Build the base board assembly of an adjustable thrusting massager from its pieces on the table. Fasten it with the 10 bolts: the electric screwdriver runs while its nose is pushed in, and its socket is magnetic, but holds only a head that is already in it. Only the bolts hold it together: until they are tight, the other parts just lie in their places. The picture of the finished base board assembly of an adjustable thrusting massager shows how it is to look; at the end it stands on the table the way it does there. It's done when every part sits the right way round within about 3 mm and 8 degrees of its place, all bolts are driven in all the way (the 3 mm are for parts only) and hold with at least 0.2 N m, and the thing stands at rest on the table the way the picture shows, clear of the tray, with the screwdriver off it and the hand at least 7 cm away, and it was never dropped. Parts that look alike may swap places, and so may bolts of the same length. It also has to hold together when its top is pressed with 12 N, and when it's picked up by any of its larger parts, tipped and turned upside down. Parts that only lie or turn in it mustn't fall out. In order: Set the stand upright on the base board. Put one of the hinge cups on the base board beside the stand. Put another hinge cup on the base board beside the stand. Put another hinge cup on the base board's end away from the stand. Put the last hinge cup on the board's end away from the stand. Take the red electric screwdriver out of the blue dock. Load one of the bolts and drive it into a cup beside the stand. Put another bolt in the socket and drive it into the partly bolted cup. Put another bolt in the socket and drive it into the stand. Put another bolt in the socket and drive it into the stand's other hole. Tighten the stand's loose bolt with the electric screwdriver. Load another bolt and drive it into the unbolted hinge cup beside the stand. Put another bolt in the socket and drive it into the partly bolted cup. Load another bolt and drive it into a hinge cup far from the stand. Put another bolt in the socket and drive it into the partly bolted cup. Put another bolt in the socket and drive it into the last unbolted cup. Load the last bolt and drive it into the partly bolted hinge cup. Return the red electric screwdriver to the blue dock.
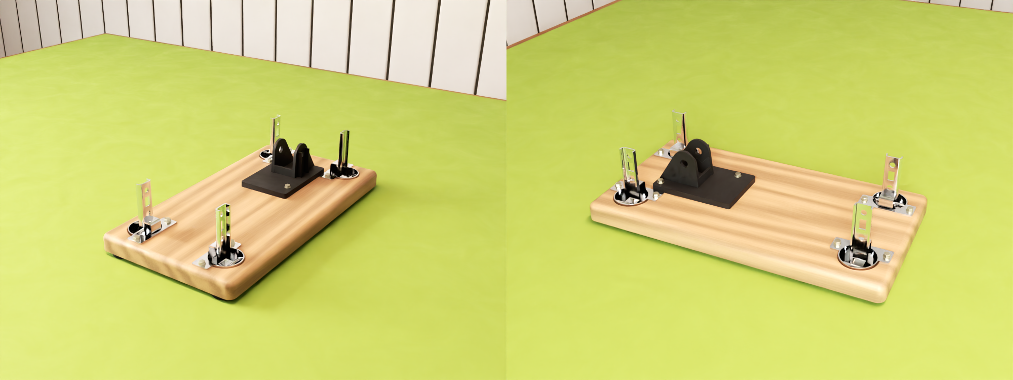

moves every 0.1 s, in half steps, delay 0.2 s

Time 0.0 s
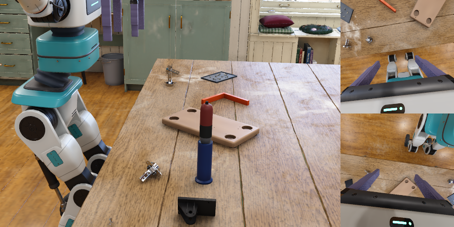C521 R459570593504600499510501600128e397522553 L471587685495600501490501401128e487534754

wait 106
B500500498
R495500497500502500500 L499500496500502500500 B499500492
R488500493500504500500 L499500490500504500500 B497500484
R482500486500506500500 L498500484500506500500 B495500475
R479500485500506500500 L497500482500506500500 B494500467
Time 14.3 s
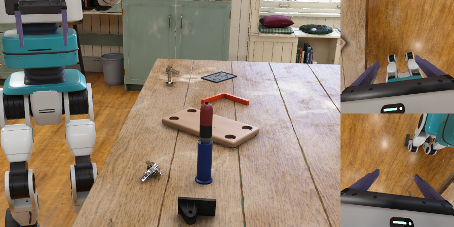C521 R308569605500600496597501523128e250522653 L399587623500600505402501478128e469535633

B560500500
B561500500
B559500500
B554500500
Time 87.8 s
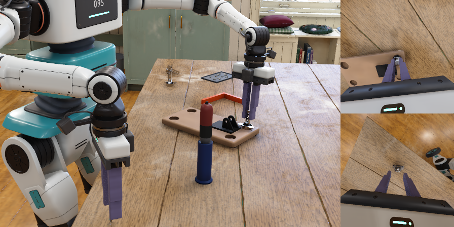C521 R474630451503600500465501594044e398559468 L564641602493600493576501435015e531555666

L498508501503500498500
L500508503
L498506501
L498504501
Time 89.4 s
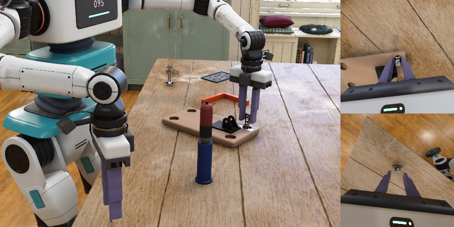C521 R474630451503600500465501594044e398559468 L564643602497600498576501435030e532555664

hold
L502500499
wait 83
R500506500 L500496500
R498516501 L500490500
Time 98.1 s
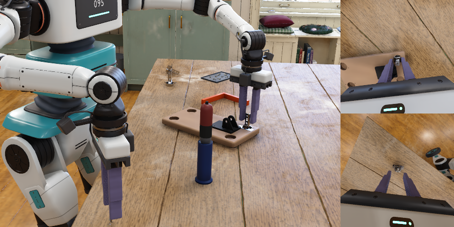C521 R474630451503600500465501594044e398559468 L564643602497600498576501435030e532555663

R498530501 L500480500
R500542503502502499500 L500470500
R500544503 L500464500
R498540501 L500464500
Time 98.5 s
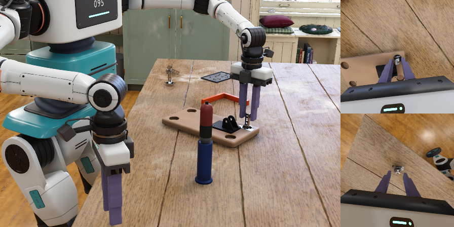C521 R473635451503600500465501594044e398560468 L564640602497600498576501435030e532554664

R498528501 L501470502
R498516501 L501480502
L498490501
R500502500
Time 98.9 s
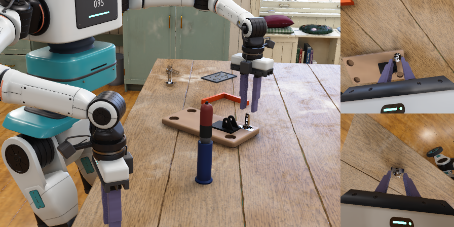C521 R473643452504600501466500594044e399562469 L564632602497600498576501435030e532551665

hold
R500500500500500500460
R500500500500500500460
R500500500500500500460
R500500500500500500462
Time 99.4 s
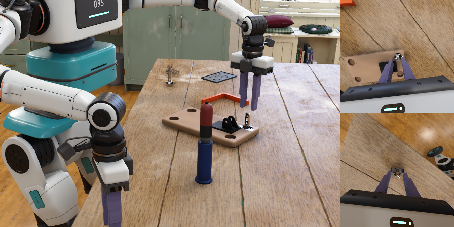C521 R473643452504600501466500594044e399563469 L564632602497600498576501435030e531550665

hold
hold
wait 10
L498498501499498498500
R500494500 L488496504499488498500
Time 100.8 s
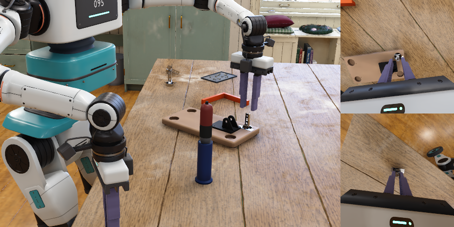C521 R473643452504600501466500594015e399563469 L564632602497600498576501435030e531550665

R500486500 L473494507500476500500
R500474500 L447488512500456500500e494484529
R501464502e499488498 L426480517498436501500
R503458500 L414478519498428501500e488484544
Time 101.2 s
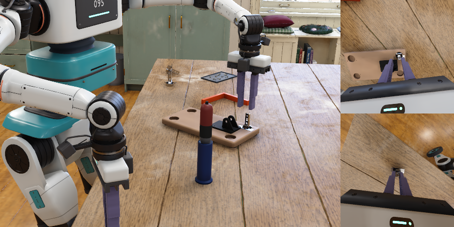C521 R473642452504600501466500594015e399562469 L561631603498600497582500443030e531550668

R500458500 L411482518500430503500
R499462498 L431484514500444503500
R499474498 L456490510500462503500
R500486500 L479496505500482503500
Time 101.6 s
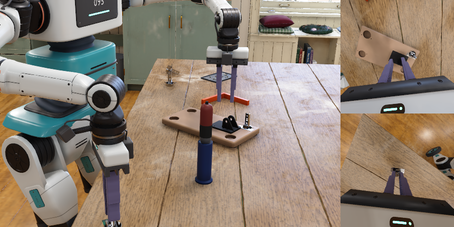C521 R473633452504600501466501594015e398559468 L542626605500600495600500491030e528546677

hold
R500500500 L500500500500500500500
hold
hold
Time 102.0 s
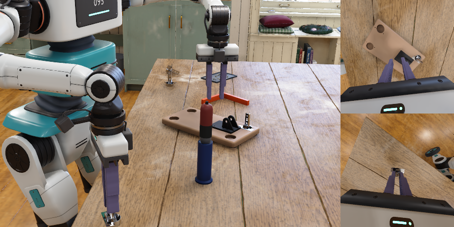C521 R473629452504600501466501594015e397558468 L536625606500600495600501508030e527546680

L500500500
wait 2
R499500498500502500500 L499500498 B498500496
R488500497500504500500 L500500490500502500500 B494500486
R467500489500506500500 L499500476500506500500 B487500472
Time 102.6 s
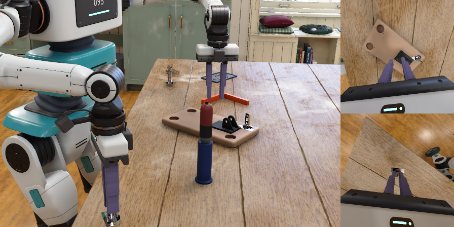C521 R473629451504600501466500594015e398558468 L536625606500600495600500508030e528546680

R447500483500508500500 L497498460500510500500 B480501458
R437498482500510500500 L492498452500510500500 B474501446
R439498487500512500500 L490498455500510500500 B471502438
R449500493501510499500 L490500463500510500500 B469502433
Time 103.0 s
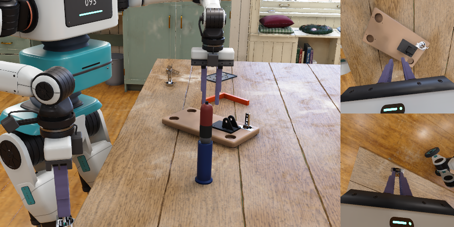C521 R443629448503600500481501598015e376557474 L529625591499600495600501492030e530546668

R463500498500506500500 L492500473499506499500 B468502431
R479498500 L494500485498504499500 B468502432
R496498502 L498498496 B471502437
R513500499 L506500509500498500500 B475501445
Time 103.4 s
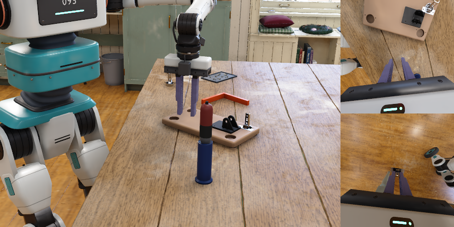C521 R387629454504600499508501600015e330555496 L509625569498600496594501466030e528546642

R531500495500496500500 L515502518500494500500 B480501456
R545500493500492500500 L518502529500492500500 B486501469
R559498490499490502500 L524500537500490500500 B493500484
R566500488501488503500 L528500543500488500500 B496500496
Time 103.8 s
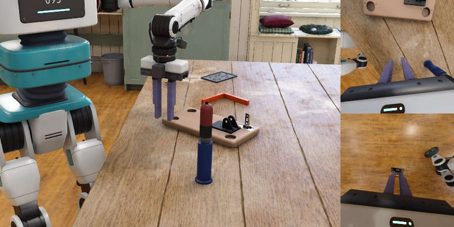C521 R358629465504600498522501598015e304555518 L494625563497600496589501453030e524546630

R561500489502490501500 L524502538500490500500 B490500501
R541498493498492499500 L516502527500492500500 B479500501
R518496500 L505498518 B467500500
B457500500
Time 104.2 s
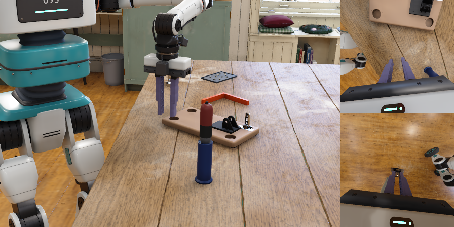C521 R368630466503600500516500599015e309558517 L497626572497600496591501459030e524547639

R502500501 L501498503500500500500 B449500500
B443500500
B439500500
B437500500
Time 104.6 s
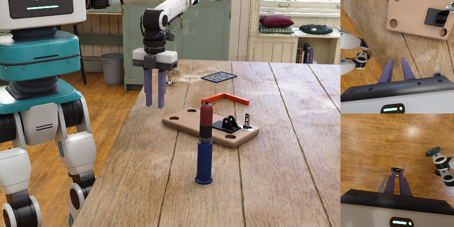C521 R358629483504600499515501599015e300559531 L486625590498600496592501460030e514547656

B436500500
B438500500
B443500500
B449500500
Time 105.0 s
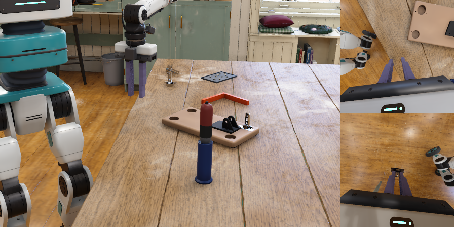C521 R341629507504600498515501599015e284559554 L470625614498600496592501460030e498547680

B456500500
B464500501
R501500498502500501500 B475500501
B486500500
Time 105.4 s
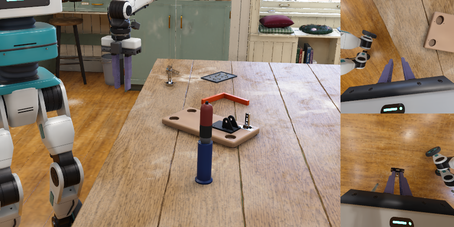C521 R329629525504600498515501599015e271559574 L457625632498600496592500460030e485547699

B496500501
R505502498500498500500 L502502501 B503500507
R519500498500496500500 L506502512500496500500 B506500515
R533500496499494502500 L512502521500494500500 B509500525
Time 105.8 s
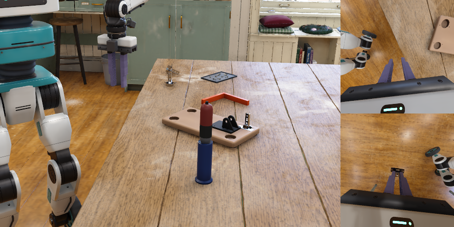C521 R327629529504600499514501599015e267559579 L454625637498600496592500461030e481547706

R540498496499494502500 L512500529500494500500 B511500534
R545500497500494500500 L513500530500492500500 B514501542
R542500499500492500500 L511500529499492502500 B517501549
R539498501498492499500 L508500529501492503500 B519501556
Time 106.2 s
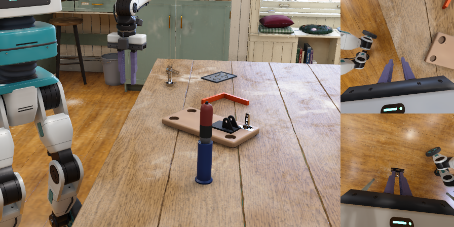C521 R351629524503600500501500600015e283560569 L463625648499600495596500473030e482547717

R537500503498494499500 L505502525502494501500 B521501563
R532500504500494500500 L505500524500494500500 B523501568
R529500506500494500500 L502500523500494500500 B524502572
R524500506e520494499 L502500518 B526502575
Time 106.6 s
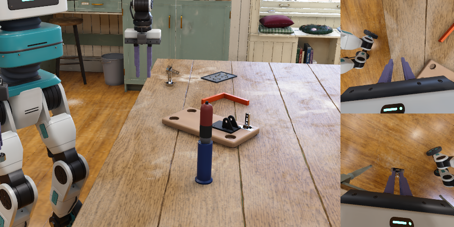C521 R396629522504600500477501597015e318561552 L475625669499600495600501497030e479547740

R517498506497498500500 L501500516500498500500 B527502577
R514498504 L498502510500498500500 B527502578
R508500504500498500500 L498502507 B526502578
L501500504502498499500 B526502577
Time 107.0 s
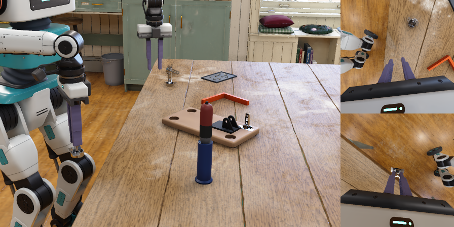C521 R446629532503600501453501588015e364560541 L484625695501600494597501523030e469547764

R498500501 L500498500 B526502575
R496500495 L502500495 B525502572
R492500492500502500500 L503500492501502502500 B523501568
R488498489 L505500490500504500500 B521501563
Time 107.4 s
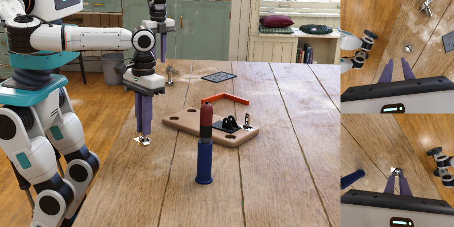C521 R489629552503600502432501574015e408560541 L487625719502600495589500547030e456547783

R483500484499504498500 L506498486500504500500 B519501557
R481500480500506498500 L510500483500506500500 B517501549
R479500476502506500500 L513500481500506500500e522492485 B514501542
R477500471502506500500e477496482 L515498477500506500500 B512500534
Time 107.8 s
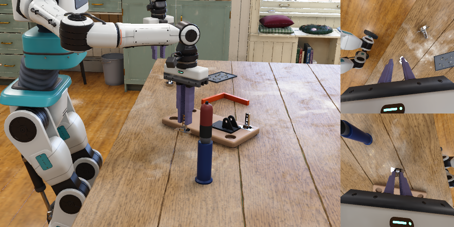C521 R517629571503600502421501562015e440560547 L487625735502600496580501560030e444547794

R476498469500506500500 L515500476500506500500e524496483 B509500525
R474500467500508500500e474502479 L517500474500508500500 B505500516
R475496466502508500500 L520496472500508498500 B502500507
R473498468500508500500 L516498475500508500500
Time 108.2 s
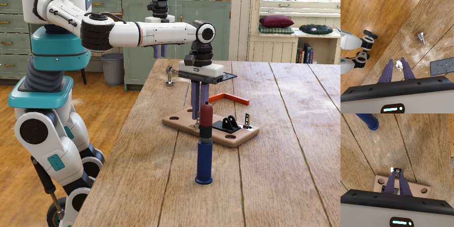C521 R526630577503600502418501558015e453560549 L489626740502600496577501564030e441547796

R480502473500506500500 L512500479500506500500
R489502483 L509500487
R493500492 L504502494500502500500
hold
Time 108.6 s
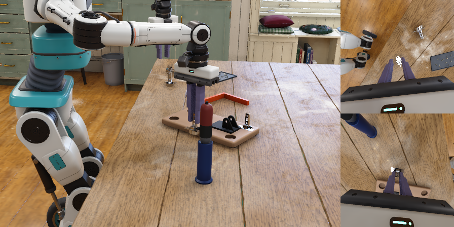C521 R522629571503600503421501562015e449558545 L492625736503600496580501560030e446545793

L500500500
hold
R498498498500502500500 L500500500
hold
R500500500500500500500 L500500500
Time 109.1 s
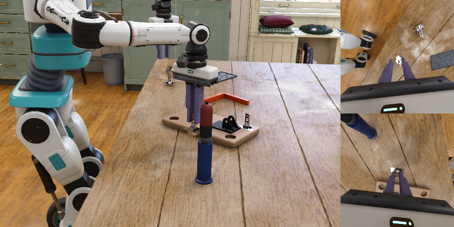C521 R521629571503600503421501562015e448558545 L492625735502600496580501560030e447545792

hold
hold
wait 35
R502498502500492500500 L501500508500498500528
R506498504500480500500 L502502520500494500500
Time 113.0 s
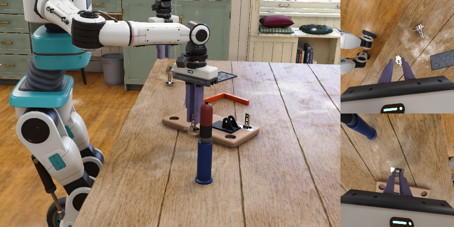C521 R521629570503600503422501562015e448558545 L492625735502600496580501560030e447545792

R514496505500462500500 L503506540500486500500
R521492506500440500500 L505510564500478500500
R525490510500426500500 L506512582500474500500
R527492512500418498500 L507512590500472500500
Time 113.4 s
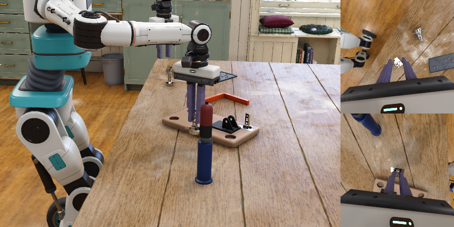C521 R523629571502600503412501548015e450559546 L493626740503600496577501564047e444546795

R529492512498414498500 L509510592500470500500
R531490510498414498500 L511510591500470500500
R531490510500414500500 L511514585500474500500
R531492510500412500500 L508518574502478500500
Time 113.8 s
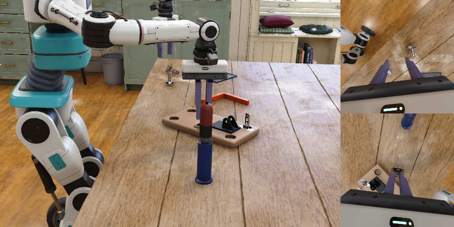C521 R527627575500600504401501488015e455559549 L494628759503600496561501579058e434548800

R529492510500412498500 L504524552502484500500e490500505
R527492512500414498500 L500532530502490500500
R527492512500414500500 L501532512
R529490512500412500500 L500526502
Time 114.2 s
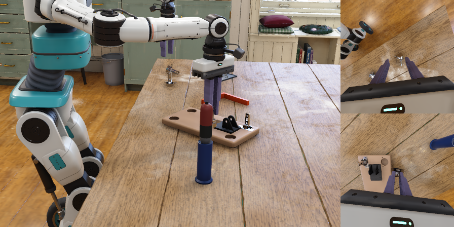C521 R533625577498600503430501429015e461558554 L496632774503600497547501588058e430549802

R529488510500412498500 L500514500
R527490510500414498500
R529490510500414500500
R531490512498412500500 L500500498
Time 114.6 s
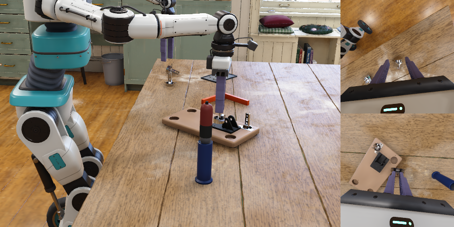C521 R538623579496600502490501401015e466557560 L496638776504600497545501589058e430550802

R529494512498416498500
R525500508500426498500
R518510505500444500500
R510526503500466500500
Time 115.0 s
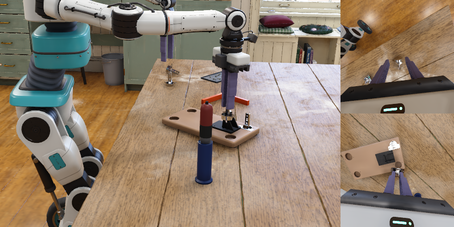C521 R544621580496600499553501415015e472556567 L496638776504600497545501589058e430550802

R504530504500484500500
R502524502
R500514500
R500506500
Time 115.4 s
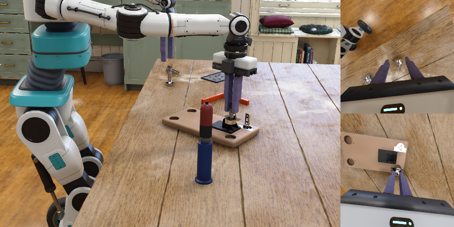C521 R546626580497600498575501434015e474557571 L496638776504600497545501589058e430550802

hold
hold
hold
hold
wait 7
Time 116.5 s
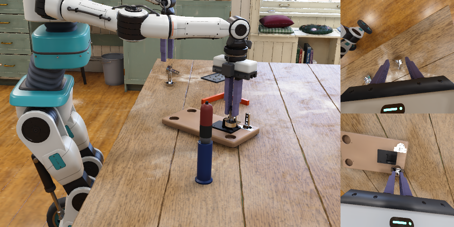C521 R547628580497600498575501434015e474558571 L496638776504600497545501589058e430550802

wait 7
R500504498504500498500
R498510498508500493500
R496516496513500489500
R496522496517500487500
R498526496521502484500
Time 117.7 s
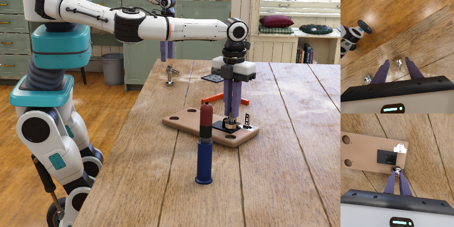C521 R546629580501600502576501434015e473559569 L496638776504600497545501589058e430550802

R498526496521502484500
R498516496515500487500
R498510498509500491500
R500510500
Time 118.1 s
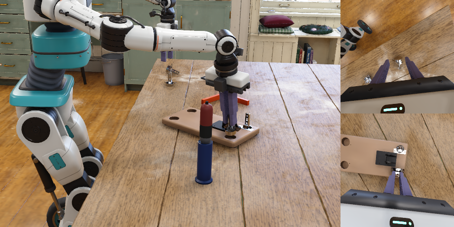C521 R545635578512598516575502434015e465563559 L496638776504600497545501589058e430550802

R500510500
R500510502
R498508498
R498506498496500502500
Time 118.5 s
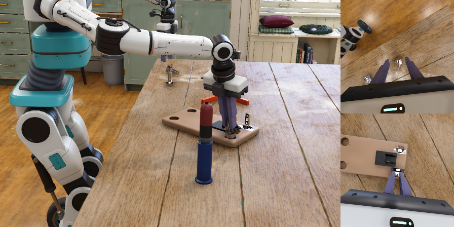C521 R545637578514597519575502434015e462565557 L496638776504600497545501589058e430550802

R500504500492500507500
R502502502489500511500
R502502504485500513500
R502502504483500513500
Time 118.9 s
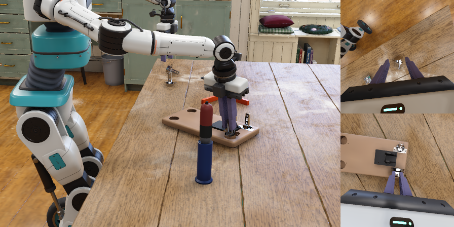C521 R545638578511598515575502434015e463565558 L496638776504600497545501589058e430550802

R502504504485500513500
R502506504487500511500
R502508504489500509500
R500506502
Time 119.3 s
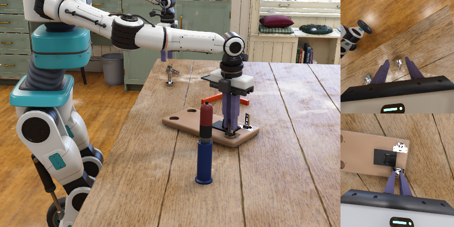C521 R546639579501600503575502434015e471563567 L496638776504600498545501589058e430550802

R500506500
R500506500
R500506500
hold
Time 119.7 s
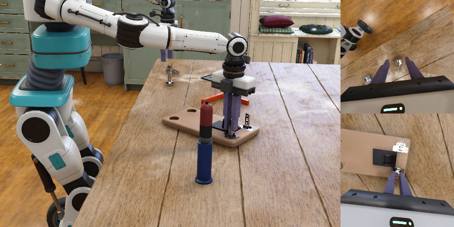C521 R547640580498600500575501434015e474564572 L496638776504600497545501589058e430550802

hold
hold
R500502500
hold
hold
R500502500500500500515
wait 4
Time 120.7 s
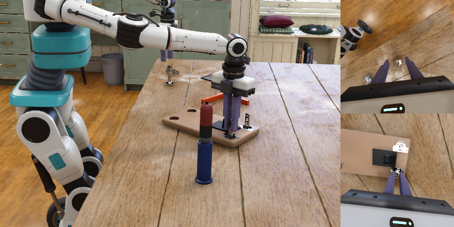C521 R547640580498600500575501434015e474564572 L496638776504600497545501589058e430550802

hold
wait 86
R498494500 L500506502
R498484500 L500516502500502500500
R500468500 L502530504500506500500
